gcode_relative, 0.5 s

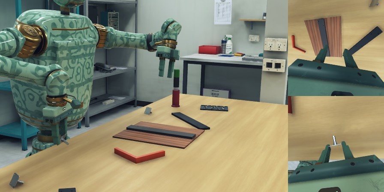R 329 -351 84, 1 8 -100, 11 -99 -8, 37. L 447 256 236, -2 -20 -98, 28 94 -20, 50. Base. Camera 1169 -1409 502, -44 88 -20, 89 45 2

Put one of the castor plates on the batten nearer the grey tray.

T1 G91 G1 X49.6 Y91.0 Z28.4 A15.0 B-11.0 C24.6 S26.9
T2 G91 G1 X12.8 Y-89.8 Z-30.9 A-10.9 B21.2 C36.9 S50.3
